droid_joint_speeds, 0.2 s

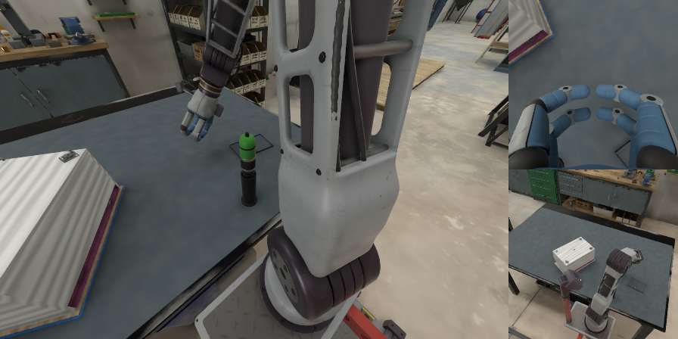R joints 17 13 119 38 51 11, 792 -16 106, 20 44 -88, 64 -74 -22, 7, tips 18 -11 131, 18 12 130, -18 11 131, -18 -11 131. Torso joints 220. Base. Camera 311 138 433, 53 -45 -72, -65 -76 0

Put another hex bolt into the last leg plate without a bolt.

[0.09, 0.05, 0.06, -0.78, -0.41, 0.95, 0.95, 0.000, 0.000, 0.000, 0.000, 0.000, 0.000, 0.000, 0.000, 0.000, 0.000, 0.000, 0.000, 0.000, 0.000, 0.000, 0.00]
